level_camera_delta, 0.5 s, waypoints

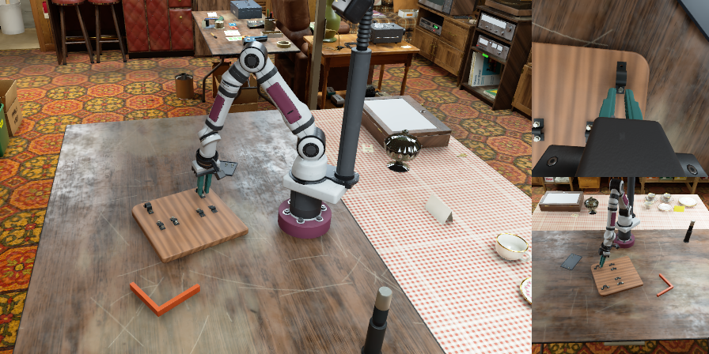R -182 881 1334, -14 96 25, 85 -2 52, 13. Camera 932, 2 52 85, 100 -3 0

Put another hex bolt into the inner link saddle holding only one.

R495474585499531499500
